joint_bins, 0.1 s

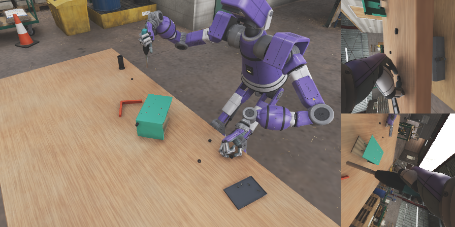R joints 57 60 13 106 94 -65 -97, 567 -362 355, 94 -6 -34, 6 100 0, 0, tips 65 96 78, 21 36 85, 5 31 77, -12 23 56. L joints 44 59 -50 124 -15 -67 23, 483 294 3, 41 65 -64, -85 52 -2, 13, tips 17 -27 106, 18 -66 108, 7 -44 74, -10 -40 66. Torso joints 363. Base. Camera 1108 654 845, -46 -61 -65, -80 60 0

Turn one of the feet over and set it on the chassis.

128 128 128 128 128 128 128 0 128 128 128 128 128 128 128 128 128 128 128 128 128 128 128 128 128 128 128 20 127 125 128 128 131 128 128 128 128 128 128 128 128 128 128 128
